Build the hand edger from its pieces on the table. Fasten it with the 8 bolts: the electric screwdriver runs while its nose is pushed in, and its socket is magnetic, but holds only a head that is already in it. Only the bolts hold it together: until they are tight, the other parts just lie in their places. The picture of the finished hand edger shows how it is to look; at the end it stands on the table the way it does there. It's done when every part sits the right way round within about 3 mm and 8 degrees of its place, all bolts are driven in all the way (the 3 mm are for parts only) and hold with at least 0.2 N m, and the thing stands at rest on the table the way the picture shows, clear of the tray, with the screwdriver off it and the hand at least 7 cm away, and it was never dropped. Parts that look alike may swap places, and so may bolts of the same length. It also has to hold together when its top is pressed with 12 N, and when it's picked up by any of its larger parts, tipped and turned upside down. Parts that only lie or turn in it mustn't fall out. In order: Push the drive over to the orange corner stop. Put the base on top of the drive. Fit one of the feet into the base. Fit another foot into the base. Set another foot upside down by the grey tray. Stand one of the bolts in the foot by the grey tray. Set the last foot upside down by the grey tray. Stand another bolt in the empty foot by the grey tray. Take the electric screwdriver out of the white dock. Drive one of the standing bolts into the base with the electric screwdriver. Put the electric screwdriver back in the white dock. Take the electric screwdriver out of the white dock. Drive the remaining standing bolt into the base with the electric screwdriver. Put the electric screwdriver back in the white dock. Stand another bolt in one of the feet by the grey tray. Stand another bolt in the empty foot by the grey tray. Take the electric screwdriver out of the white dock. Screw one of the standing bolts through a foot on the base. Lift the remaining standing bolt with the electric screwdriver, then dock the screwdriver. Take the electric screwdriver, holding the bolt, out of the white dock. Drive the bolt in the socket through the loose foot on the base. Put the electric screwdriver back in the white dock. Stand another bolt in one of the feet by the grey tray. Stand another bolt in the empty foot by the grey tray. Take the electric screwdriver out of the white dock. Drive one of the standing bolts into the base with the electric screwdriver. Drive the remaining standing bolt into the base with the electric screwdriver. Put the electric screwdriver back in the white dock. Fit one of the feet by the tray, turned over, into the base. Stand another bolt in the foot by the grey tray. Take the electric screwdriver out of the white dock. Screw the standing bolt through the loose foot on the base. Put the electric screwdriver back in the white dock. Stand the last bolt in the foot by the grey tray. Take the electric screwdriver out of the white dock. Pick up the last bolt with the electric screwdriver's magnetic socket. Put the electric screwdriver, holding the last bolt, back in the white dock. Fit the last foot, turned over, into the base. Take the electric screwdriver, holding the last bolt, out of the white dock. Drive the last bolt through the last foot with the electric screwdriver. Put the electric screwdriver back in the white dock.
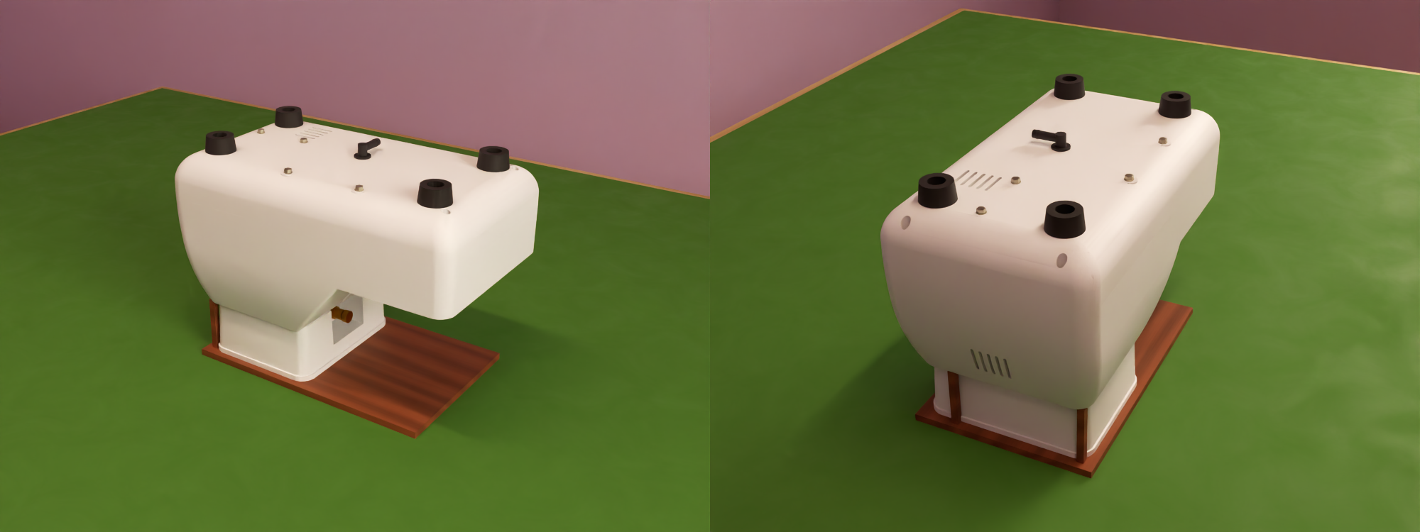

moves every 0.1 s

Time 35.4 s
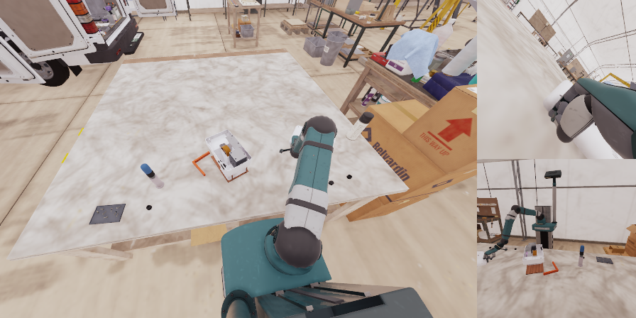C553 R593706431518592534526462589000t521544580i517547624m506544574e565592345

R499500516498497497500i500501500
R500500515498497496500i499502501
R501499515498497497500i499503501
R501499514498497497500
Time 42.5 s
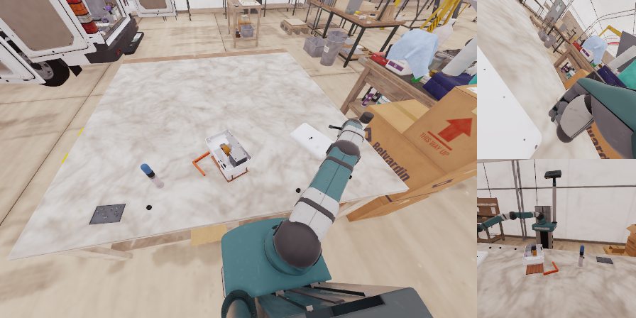C553 R662684431509599511562486578000t521544580i517548624m506544574e590609335

hold
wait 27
R500504500
R500512500
R500520500
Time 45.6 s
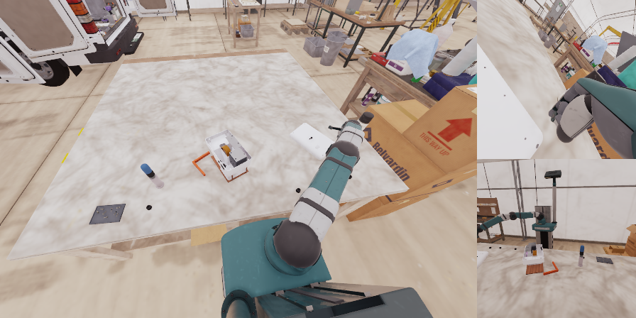C553 R662686431509599511562486578000t521544580i517548624m506544574e590611335

R501524500
R500522499
R496514497
R491506493
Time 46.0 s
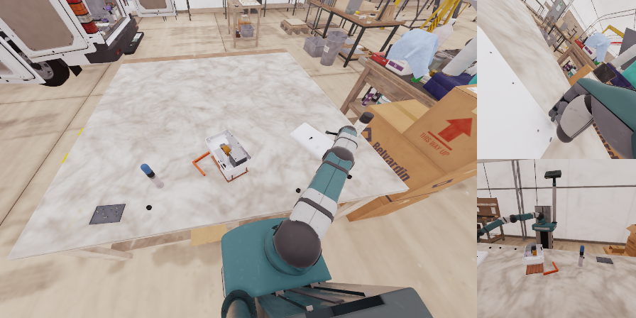C553 R661695430509599511562486578000t521544580i517548624m506544574e590617335

R488502485
R487500481
R488499482
R490499486
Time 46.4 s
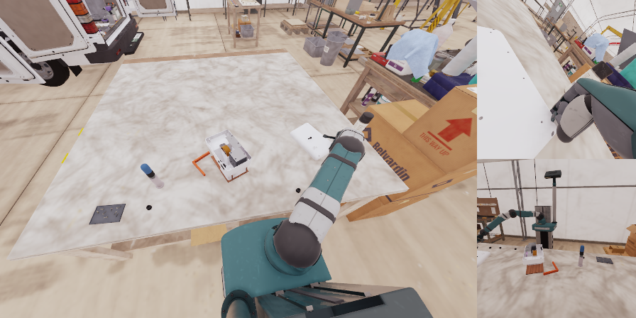C553 R656695424509599511562486577000t521544580i517549625m506544574e590602334

R490499488
R490500488
R489500488
R489500488i500499500
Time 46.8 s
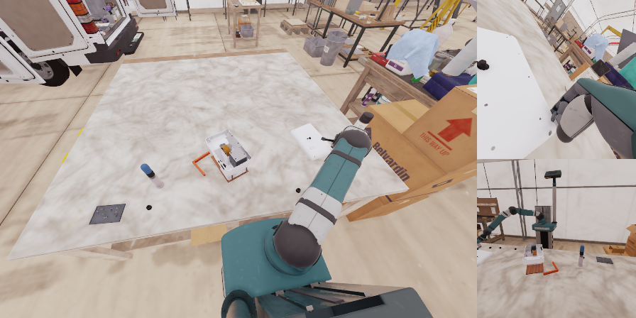C553 R652695418509599511562486578000t521544580i517549625m506544574e589594333

R489500489i500498499
R489500490
R488500491
R488500492
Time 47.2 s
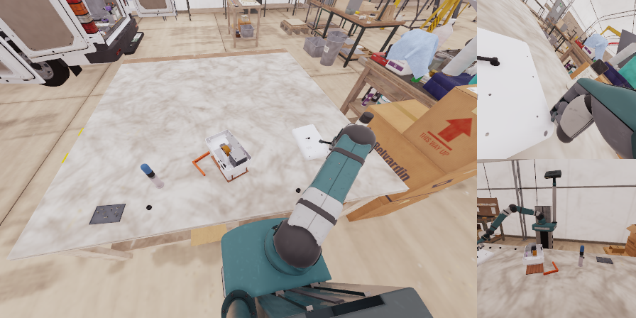C553 R648695414509599511561486578000t521544580i518545624m506544574e587588332

R490500493500499500500
R491500494
R491500494
R490499494i500502501
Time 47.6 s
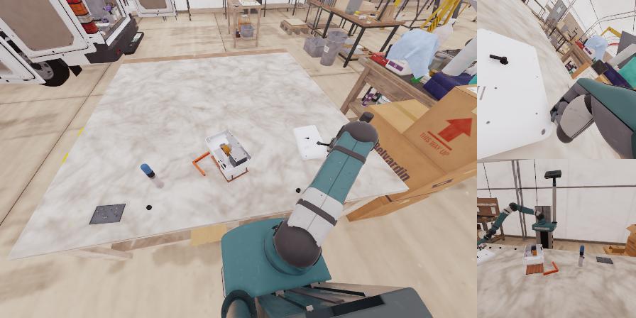C553 R643695411509599511561486578000t521544580i518545624m506544574e586585331

R490499495500499500500
R494499496i500503501
R502495497i499503501
R507488499500501500500
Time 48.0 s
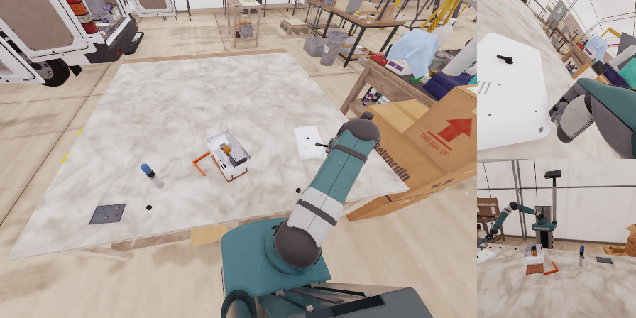C553 R641694409509599511560485579000t521544580i518547624m506544574e585582330

R507478500i500501500
R504473500500501501500
R503475500
R502482500i500499500
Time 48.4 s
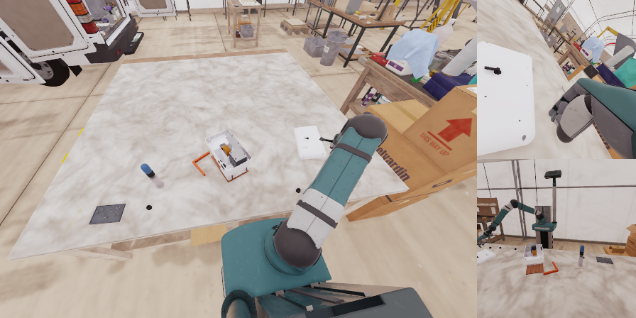C553 R643684409509599511561486578000t521544580i518548624m506544574e584576328

Ri499500500
R500498499i500499500
hold
hold
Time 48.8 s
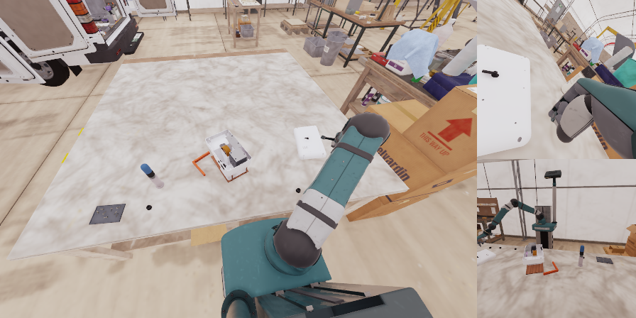C553 R643682409509599511562486578000t521544580i517547624m506544574e583575327

Ri500501500
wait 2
R500500500500500500500
Ri500502501
hold
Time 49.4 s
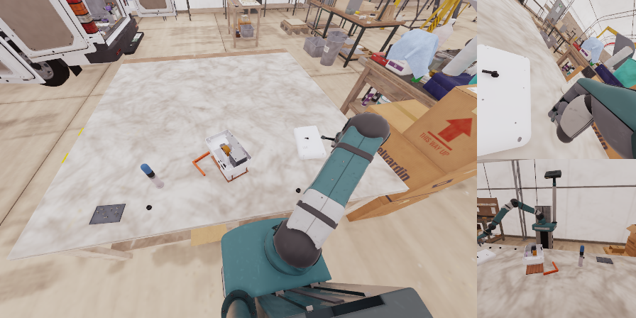C553 R643682409509599511562486578000t521544580i518546624m506544574e583575327

hold
Ri499501500
hold
hold
hold
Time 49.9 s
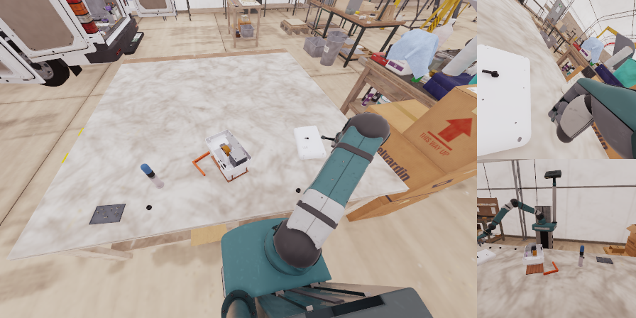C553 R643682409509599511562486578000t521544580i518546624m506544574e583575327

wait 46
Rt500500501i500503501
Rt499500513i498515504
Rt497486535i497530505
Rt495459542i497547501
Rt495447528i499544497
